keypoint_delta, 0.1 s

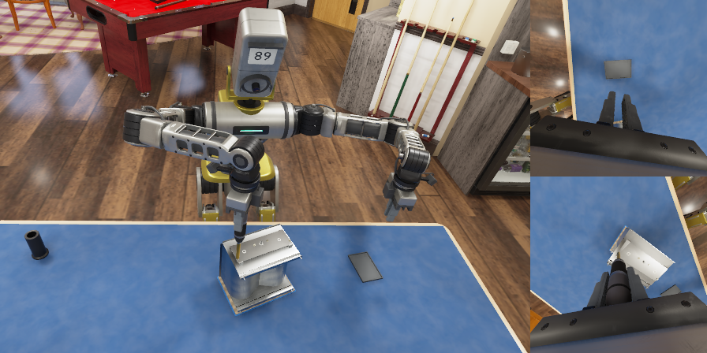R 10 658 620, 0 100 0, 26 0 96, 30. L 456 737 764, 0 100 0, -1 0 -100, 13. Base. Camera 1759, 7 63 77, 99 -11 0

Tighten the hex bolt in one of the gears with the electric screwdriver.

R498500499505500511499500491 L500500499501501500501501500 B500500500
